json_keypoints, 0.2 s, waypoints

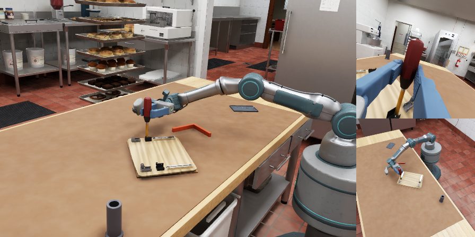R 727 462 143, -12 99 8, 99 12 -1, 30. Base. Camera -102 1409 609, 53 -77 -36, -81 -59 7
{"arm": {"points": [741.2, 342.9, 134.0, 702.2, 458.8, 143.2, 752.3, 464.7, 142.9]}, "base": [0.0, 0.0, 0.000]}

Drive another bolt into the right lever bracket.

{"arm": {"points": [741.1, 342.5, 130.9, 717.1, 460.2, 139.0, 737.3, 462.6, 138.9]}}
